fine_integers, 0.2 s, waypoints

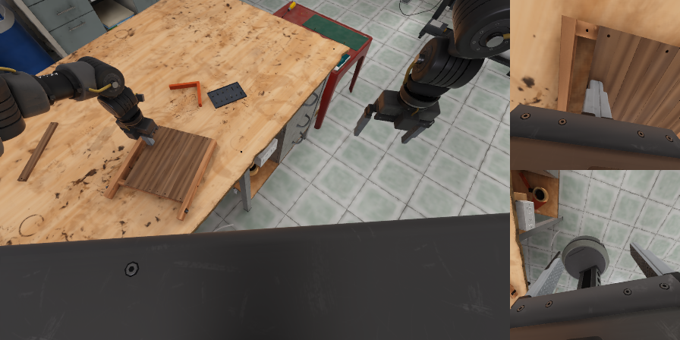R 417 -349 251, 0 0 -100, -26 -97 0, 110. L 576 349 44, 0 0 -100, -34 -94 0, 0. Base. Camera 111 -4 715, 44 -3 -90, -6 -100 0
41735,-34917,25069,-31128,4042,-49,10971,57642,34856,4398,-30906,5481,-6,0,0,0,0

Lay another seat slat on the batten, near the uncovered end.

41808,-34886,25056,-31132,4043,-35,10971,57653,34857,4383,-30909,5473,27,0,2,0,-3
